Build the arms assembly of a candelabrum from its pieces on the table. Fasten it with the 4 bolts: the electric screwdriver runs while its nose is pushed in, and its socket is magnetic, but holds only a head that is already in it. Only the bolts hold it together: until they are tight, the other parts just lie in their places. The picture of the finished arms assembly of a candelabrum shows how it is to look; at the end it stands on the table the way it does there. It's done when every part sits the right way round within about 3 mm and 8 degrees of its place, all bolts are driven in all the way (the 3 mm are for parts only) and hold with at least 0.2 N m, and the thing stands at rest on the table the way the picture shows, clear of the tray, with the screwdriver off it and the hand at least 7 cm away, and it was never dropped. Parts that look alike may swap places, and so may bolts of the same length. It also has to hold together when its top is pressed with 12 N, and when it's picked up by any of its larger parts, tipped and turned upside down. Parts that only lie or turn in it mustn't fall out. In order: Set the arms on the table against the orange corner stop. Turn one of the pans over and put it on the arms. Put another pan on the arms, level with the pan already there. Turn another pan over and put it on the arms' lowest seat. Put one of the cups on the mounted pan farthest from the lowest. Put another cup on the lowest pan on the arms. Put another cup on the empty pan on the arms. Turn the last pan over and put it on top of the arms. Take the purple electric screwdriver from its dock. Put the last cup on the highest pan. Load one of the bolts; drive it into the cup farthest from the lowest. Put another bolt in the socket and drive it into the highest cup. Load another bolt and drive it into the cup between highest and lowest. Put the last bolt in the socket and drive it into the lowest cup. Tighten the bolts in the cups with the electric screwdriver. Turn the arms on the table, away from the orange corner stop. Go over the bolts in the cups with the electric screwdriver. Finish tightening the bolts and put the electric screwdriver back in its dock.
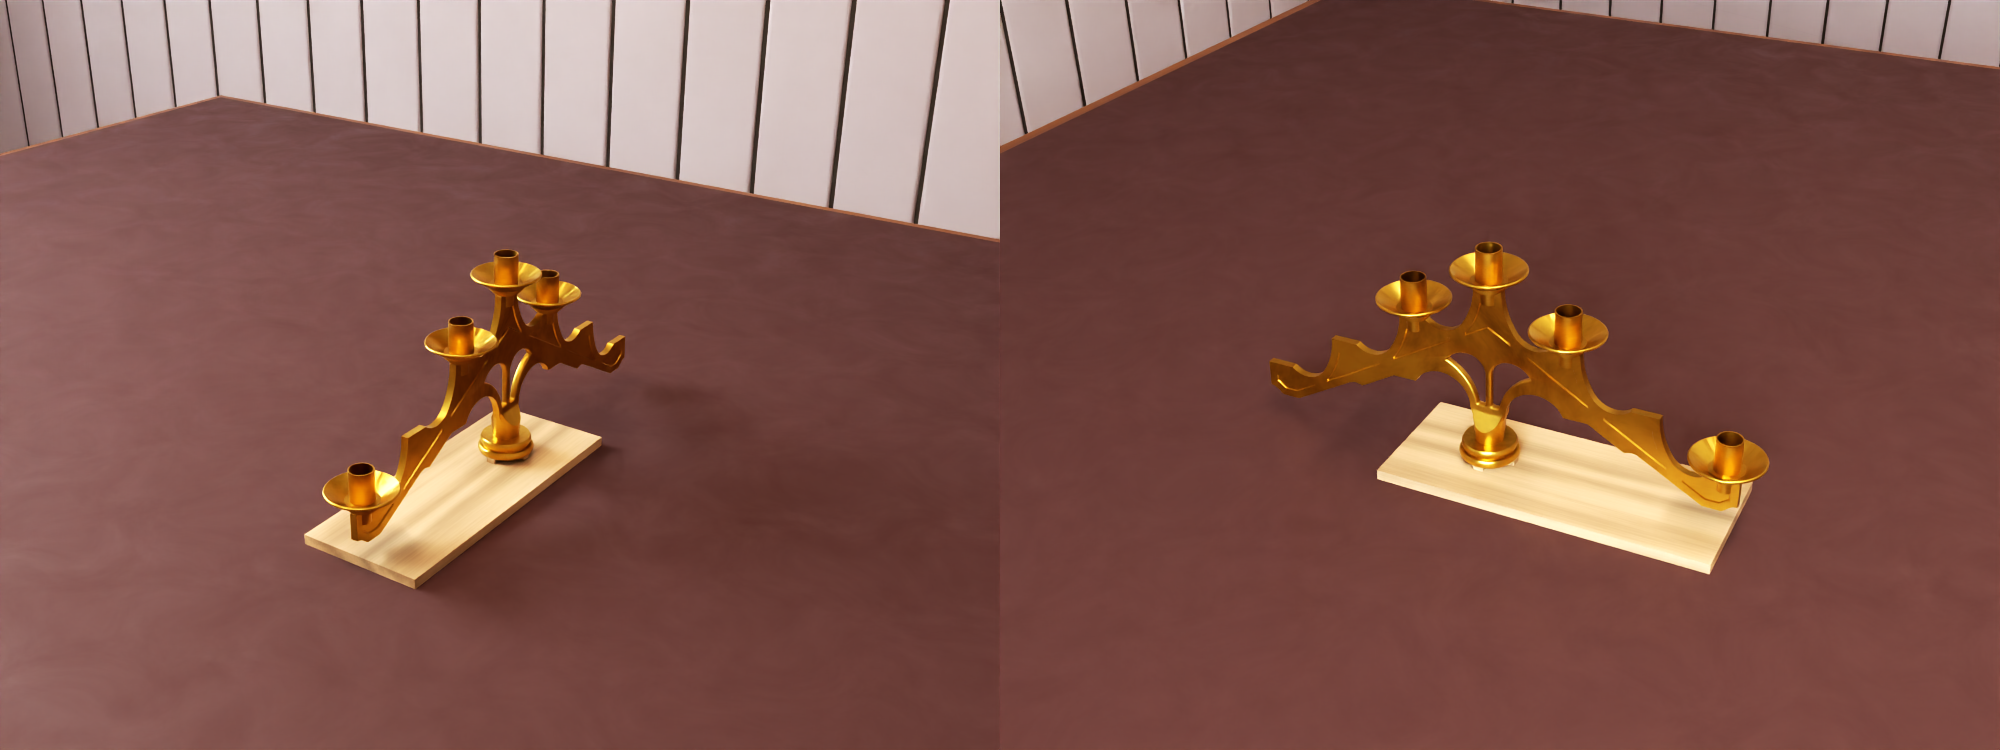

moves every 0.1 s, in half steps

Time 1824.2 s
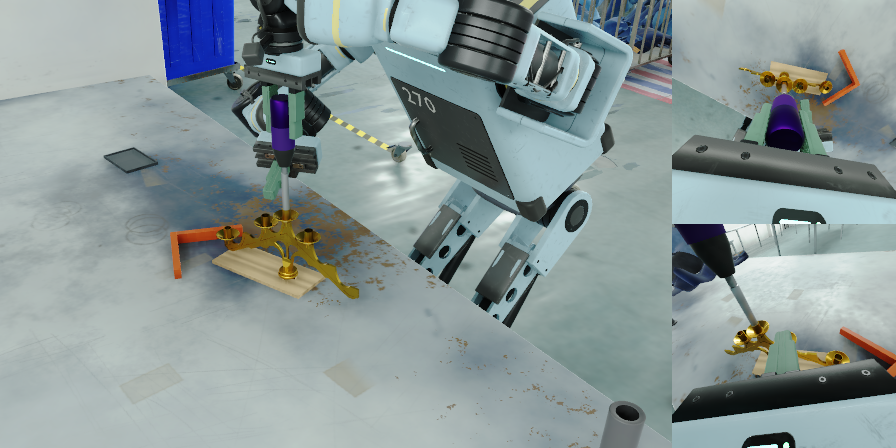C529 R472640526474534410404500528000e457646643 L479609513501600498420502560036e544561474

L499512503
L498500501
L498494501
hold
hold
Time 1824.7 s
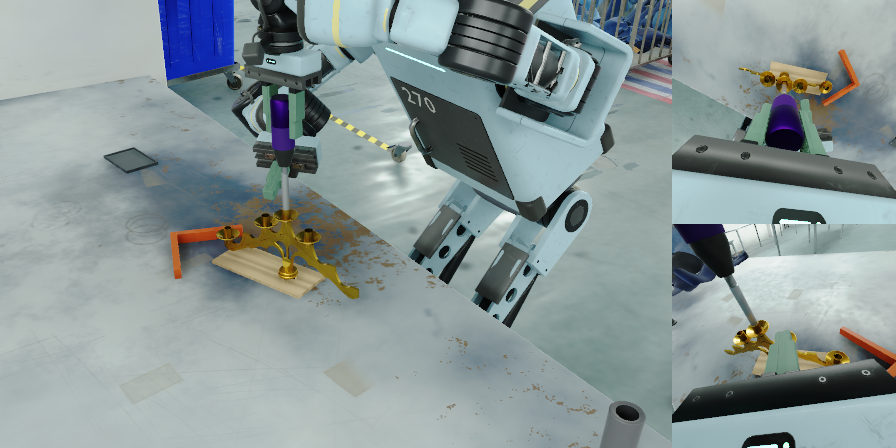C529 R472641526474534410404500528000e457646643 L479609513501600499420501560036e545562474

hold
hold
Le485552488
hold
hold
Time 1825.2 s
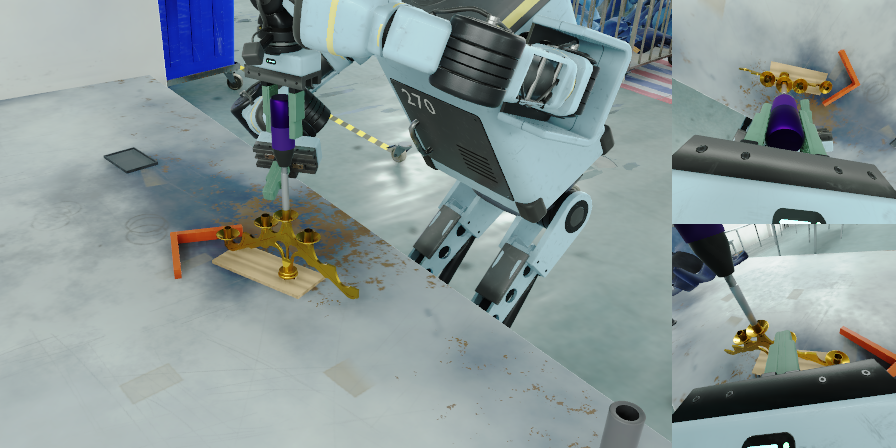C529 R472641526474534410404500528000e457647643 L479609513501600498420502560036e542568472

hold
L499500503
hold
hold
hold
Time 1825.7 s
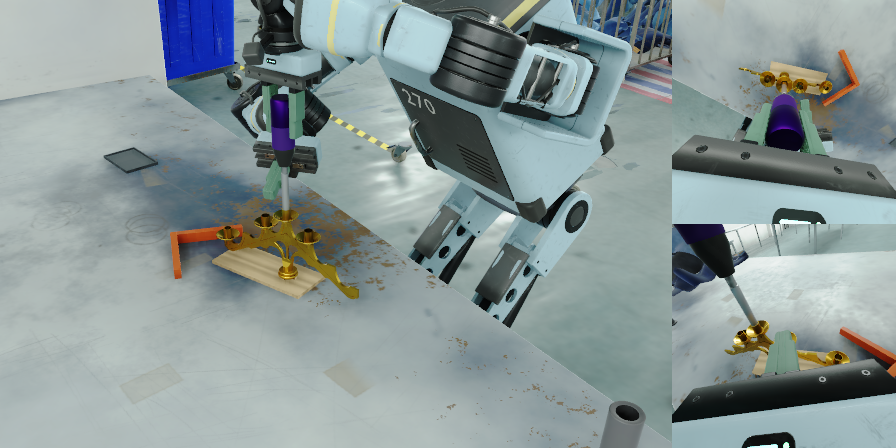C529 R472641526474534410404500528000e457646643 L479609513500600498420501560036e543568472

hold
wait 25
L499500498
L502500493
L502508493
L501514497
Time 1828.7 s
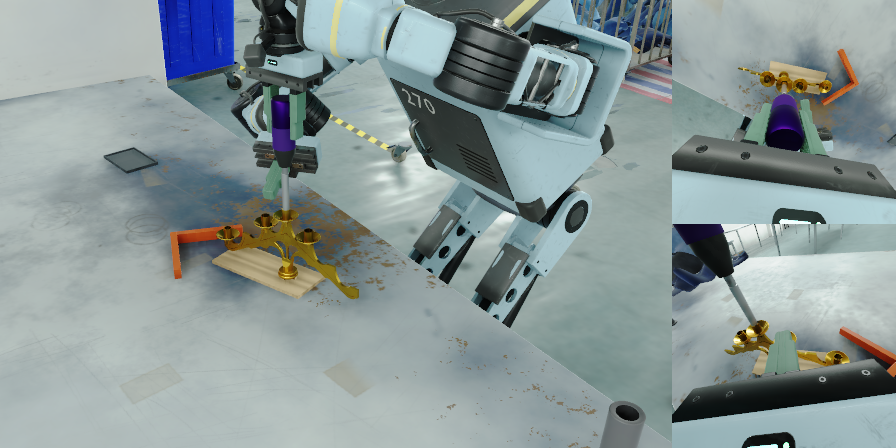C529 R472641526474534410404500528000e457646643 L479609513500600500420500560036e544569471

L499506498
L499494498
hold
hold
hold
